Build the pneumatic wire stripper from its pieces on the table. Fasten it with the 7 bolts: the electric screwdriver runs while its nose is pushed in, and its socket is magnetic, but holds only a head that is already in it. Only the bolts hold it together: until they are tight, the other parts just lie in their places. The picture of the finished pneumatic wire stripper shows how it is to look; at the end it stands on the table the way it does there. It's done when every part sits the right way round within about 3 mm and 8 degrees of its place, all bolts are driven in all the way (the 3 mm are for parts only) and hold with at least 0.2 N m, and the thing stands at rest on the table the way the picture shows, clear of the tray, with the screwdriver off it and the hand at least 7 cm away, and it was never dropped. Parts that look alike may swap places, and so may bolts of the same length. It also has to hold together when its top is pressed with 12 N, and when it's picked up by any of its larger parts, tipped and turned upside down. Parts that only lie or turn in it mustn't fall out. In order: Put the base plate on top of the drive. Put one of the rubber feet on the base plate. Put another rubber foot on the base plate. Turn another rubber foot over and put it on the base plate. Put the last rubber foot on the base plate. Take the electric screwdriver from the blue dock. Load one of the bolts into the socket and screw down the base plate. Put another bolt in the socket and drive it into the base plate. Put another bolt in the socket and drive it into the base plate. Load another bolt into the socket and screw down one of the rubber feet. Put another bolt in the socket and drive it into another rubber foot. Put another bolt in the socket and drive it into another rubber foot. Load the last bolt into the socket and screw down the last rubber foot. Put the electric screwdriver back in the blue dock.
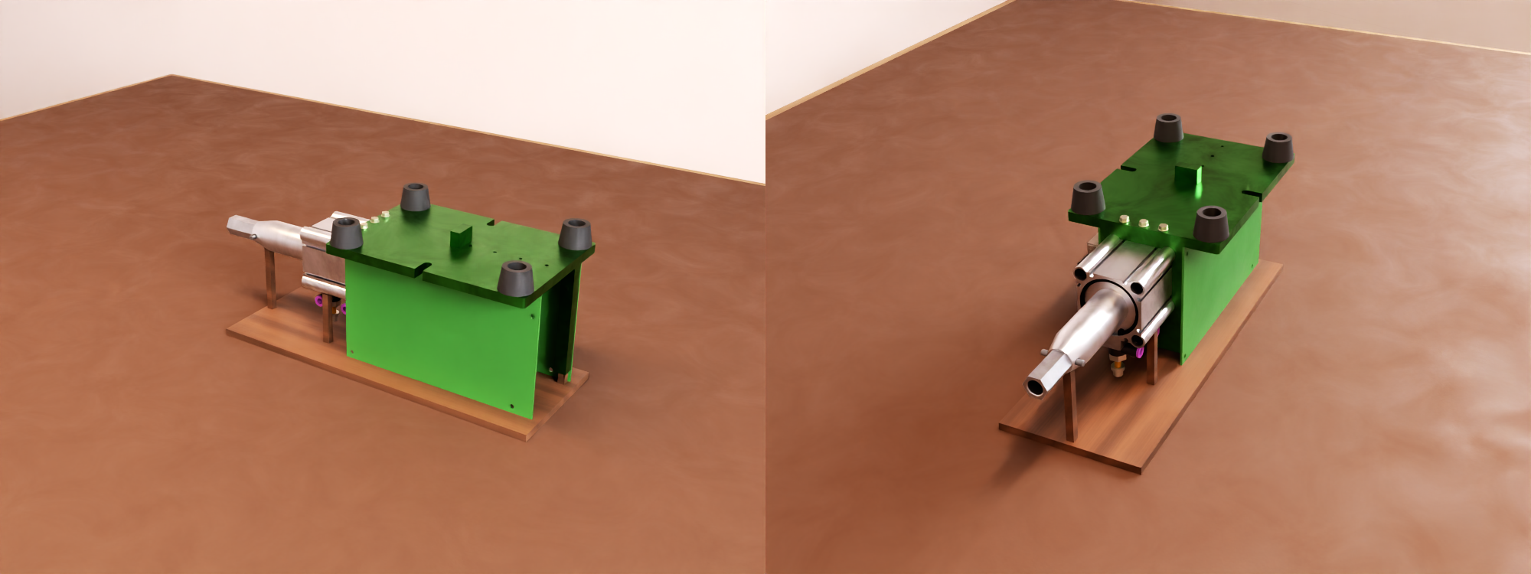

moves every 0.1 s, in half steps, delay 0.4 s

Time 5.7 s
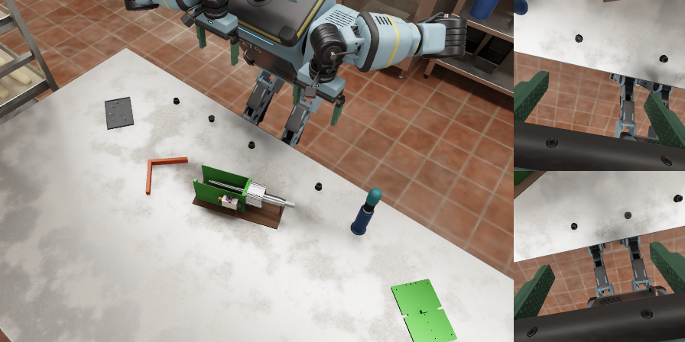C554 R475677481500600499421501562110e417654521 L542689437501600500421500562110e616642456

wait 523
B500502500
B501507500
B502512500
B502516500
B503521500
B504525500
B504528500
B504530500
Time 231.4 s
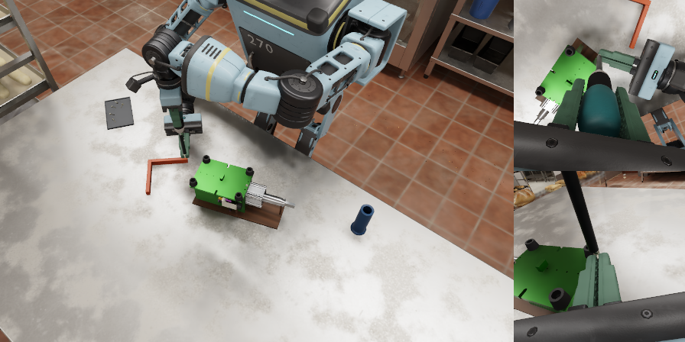C554 R451728428511526404401500488002e423719555 L450688429500600500487500599034e523644404

L498500504
hold
L498500499
hold
hold
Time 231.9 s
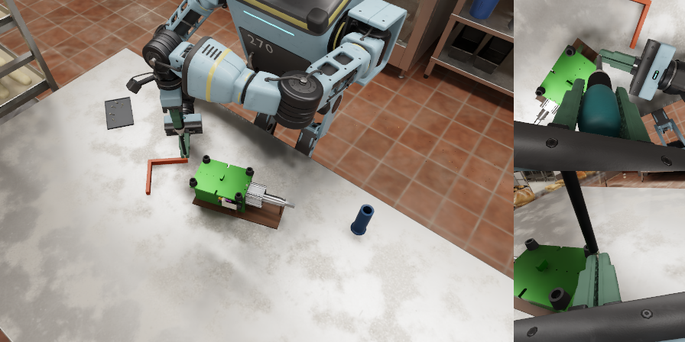C554 R451728428511526404401500488002e423719555 L451689429500600500487500599034e523645404

hold
hold
hold
hold
hold
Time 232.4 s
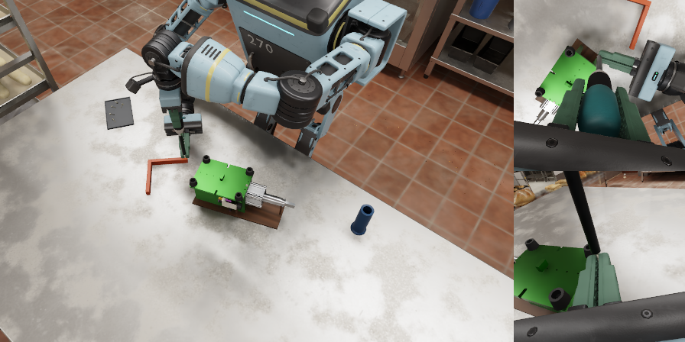C554 R451728428511525404401500488002e423719555 L450689429500600500487500599034e523645404

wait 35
R500502500500500500514
R500502500500500500510
hold
hold
R500498504
R499498517
R492500534503504499500 L504498500
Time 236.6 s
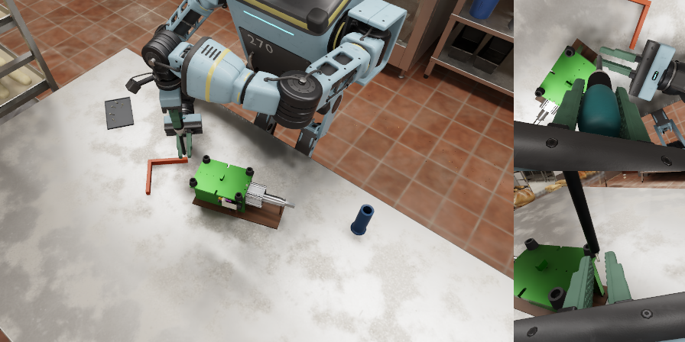C554 R451728428511525404401500488012e423720555 L450689429500600500487500599034e523645404

R486502548508510492500 L516498498
R477504553513516486506 L531500494
R469510548516522483500 L549502486
R460516542519524482500 L568504479
R453518539519524480500 L581506474e573504457
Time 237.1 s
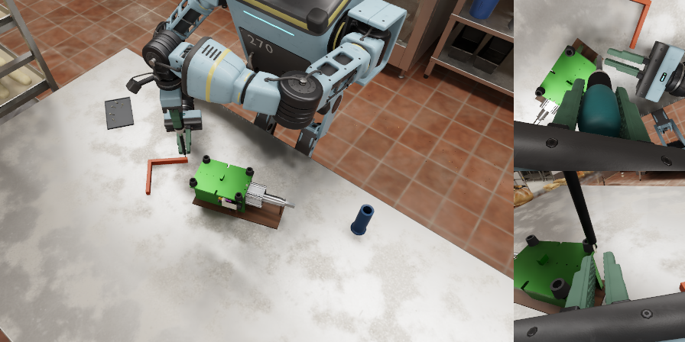C554 R449728435508528404400503492012e423719562 L452689428500600500487500599034e524645403

R449520537519524482500 L586506472
R449518537519526482500 L588506472
R447518538519526482500e489478521 L590508473
R447518538519524482500 L592506474
R449518539519524480500 L586508476
